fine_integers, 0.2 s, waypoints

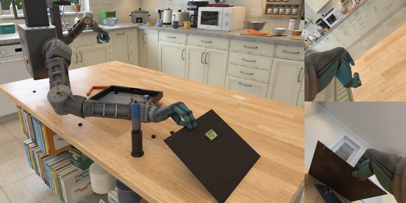R 283 -989 119, 21 -89 -40, 17 -37 91, 0, tips 14 43 123, 16 53 124, 5 54 124, -13 54 124. L 510 331 194, 0 0 -100, -99 -17 0, 16, tips 17 -25 107, 17 -68 107, 6 -43 74, -10 -41 66. Base. Camera -241 -1556 521, 50 78 -38, 84 -54 -1
28297,-98896,11926,19578,3048,989,0,1386,4256,12273,1648,5350,12437,470,5381,12397,-1280,5351,12352,50963,33113,19444,-24013,20226,26,1559,1722,-2524,10651,1708,-6849,10740,631,-4317,7444,-958,-4069,6622,0,0,0

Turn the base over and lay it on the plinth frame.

28400,-99699,13700,19089,2977,1010,0,1833,7001,10833,1948,3850,11737,463,4774,12199,-1325,5146,12279,50950,33089,19432,-24016,20228,23,1569,1733,-2522,10659,1668,-6848,10738,630,-4327,7382,-956,-4069,6631,-4,0,-4
